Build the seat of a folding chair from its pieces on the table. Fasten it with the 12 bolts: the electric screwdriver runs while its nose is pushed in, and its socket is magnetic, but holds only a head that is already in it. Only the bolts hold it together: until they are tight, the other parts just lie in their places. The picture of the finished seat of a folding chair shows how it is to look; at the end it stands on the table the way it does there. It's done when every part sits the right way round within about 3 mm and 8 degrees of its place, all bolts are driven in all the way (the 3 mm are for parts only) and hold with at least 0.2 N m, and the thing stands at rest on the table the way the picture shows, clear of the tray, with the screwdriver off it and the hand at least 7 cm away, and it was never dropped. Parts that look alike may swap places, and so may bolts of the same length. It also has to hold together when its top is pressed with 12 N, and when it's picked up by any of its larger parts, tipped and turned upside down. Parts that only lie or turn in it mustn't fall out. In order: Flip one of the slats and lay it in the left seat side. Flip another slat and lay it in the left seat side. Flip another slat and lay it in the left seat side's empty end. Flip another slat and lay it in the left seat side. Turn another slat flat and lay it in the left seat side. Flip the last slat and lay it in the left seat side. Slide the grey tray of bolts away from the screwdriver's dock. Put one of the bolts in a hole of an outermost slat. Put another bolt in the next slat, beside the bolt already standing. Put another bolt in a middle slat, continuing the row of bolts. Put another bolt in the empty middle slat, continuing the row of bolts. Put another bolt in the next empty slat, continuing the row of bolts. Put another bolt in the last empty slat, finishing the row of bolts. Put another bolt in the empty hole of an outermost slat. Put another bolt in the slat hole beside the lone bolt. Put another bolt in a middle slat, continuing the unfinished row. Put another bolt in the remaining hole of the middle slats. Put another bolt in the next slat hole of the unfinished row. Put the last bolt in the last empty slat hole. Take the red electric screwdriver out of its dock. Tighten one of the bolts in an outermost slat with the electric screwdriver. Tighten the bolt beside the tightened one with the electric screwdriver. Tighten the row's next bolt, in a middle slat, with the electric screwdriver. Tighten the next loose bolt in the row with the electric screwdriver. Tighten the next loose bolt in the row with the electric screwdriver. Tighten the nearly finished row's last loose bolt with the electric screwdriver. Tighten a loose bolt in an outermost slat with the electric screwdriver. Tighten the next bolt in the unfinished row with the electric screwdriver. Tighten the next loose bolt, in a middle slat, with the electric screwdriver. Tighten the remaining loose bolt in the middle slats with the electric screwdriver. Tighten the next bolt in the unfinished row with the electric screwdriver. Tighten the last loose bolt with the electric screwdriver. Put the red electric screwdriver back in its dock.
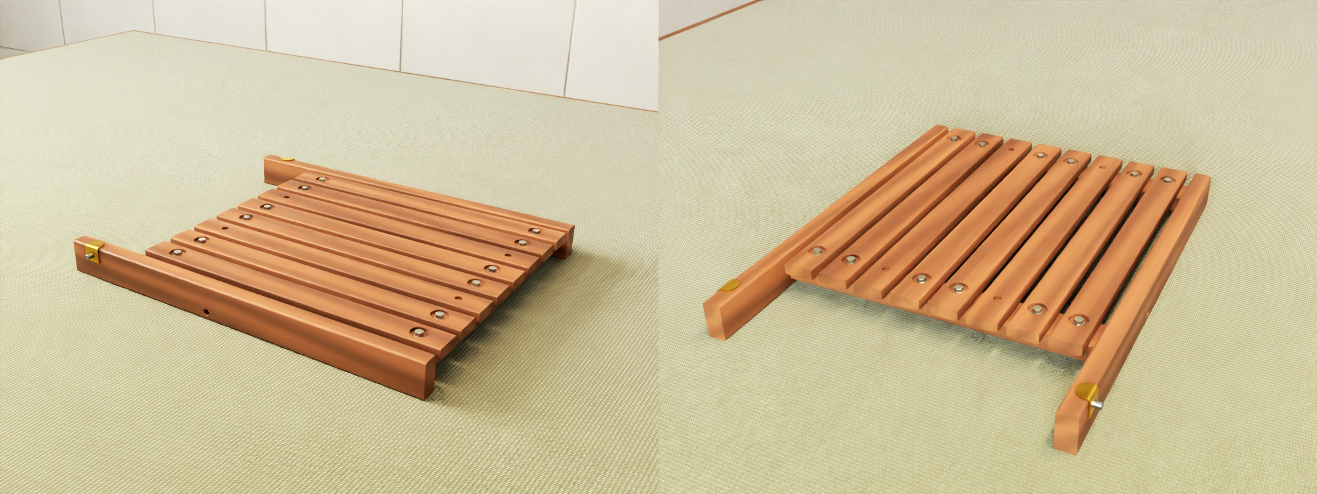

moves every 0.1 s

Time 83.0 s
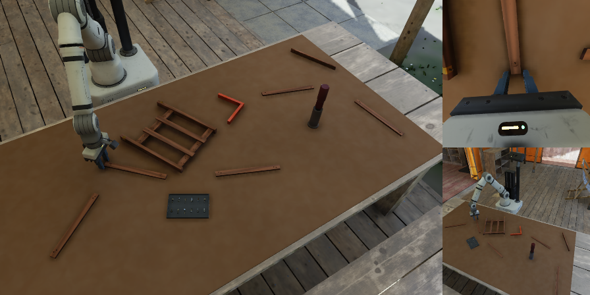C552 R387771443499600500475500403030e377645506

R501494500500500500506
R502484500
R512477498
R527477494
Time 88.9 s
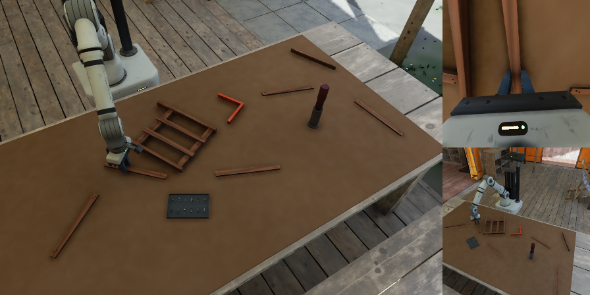C552 R409770437499600501476500403020e388649503

R500494500
R500483501
R502474503499501500500
R505471506500502500500
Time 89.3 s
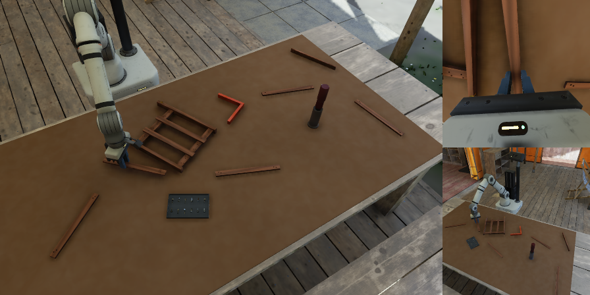C552 R410763438499600500475500403020e387647506

R512475513500505500500
R520480522500509500500
R528484529500512500500
R532487532501514500500
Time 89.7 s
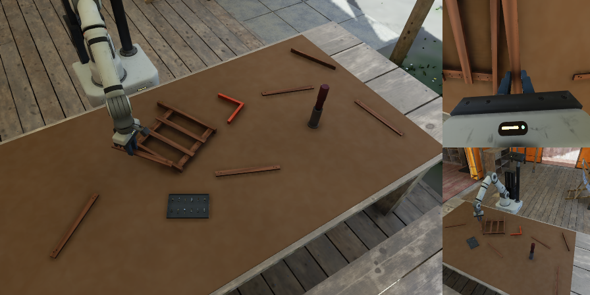C552 R419755448499600500462499408020e389641515

R532493531501513500500
R529499529500512499500
R522507523500510499500
R515514515500507500500
